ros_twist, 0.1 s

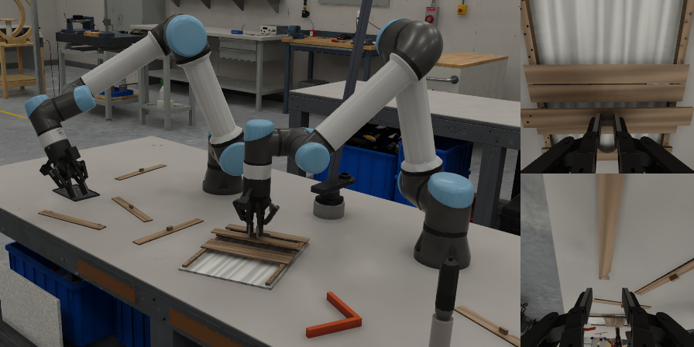R 602 -500 104, -12 49 -86, -96 -29 -3, 42. L 383 19 67, 1 -1 -100, 33 -95 1, 17. Camera 1555 1042 698, -72 -62 -29, -66 75 3

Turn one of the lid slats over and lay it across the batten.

right_twist: {linear: {x: 0.016, y: -0.050, z: -0.020}, angular: {x: -0.07, y: 0.07, z: -0.16}}
right_gripper: {position: 0.042}
left_twist: {linear: {x: 0.000, y: 0.000, z: 0.000}, angular: {x: 0.00, y: 0.00, z: 0.00}}
left_gripper: {position: 0.000}
